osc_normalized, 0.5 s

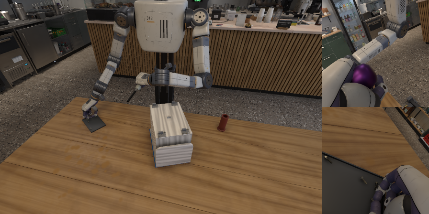R 428 -392 -3, 9 4 -100, 66 -75 2, 0, tips 18 41 104, 19 54 106, 6 43 66, -10 40 59, -21 40 53. L 329 -43 233, -44 -22 -87, 25 90 -36, 0, tips 37 -65 102, 20 -35 72, 5 -34 71, -9 -32 64, -22 -31 61. Base. Camera 1103 223 712, -77 -16 -62, -21 98 0

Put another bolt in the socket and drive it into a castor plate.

[0.000, 0.000, 0.000, 0.000, 0.000, 0.000, 1.00, -0.001, 0.007, -0.005, 0.004, -0.004, -0.006, 0.000, 0.007, -0.017, 0.001, 0.007, -0.013, -0.004, 0.011, -0.013, 0.000, 0.000, 0.000, 0.000, 0.000, 0.000, 1.00, 0.000, 0.000, 0.000, 0.000, 0.000, 0.000, 0.000, 0.000, 0.000, 0.000, 0.000, 0.000, -0.007, -0.013, -0.006, 0.000, 0.000, 0.000]
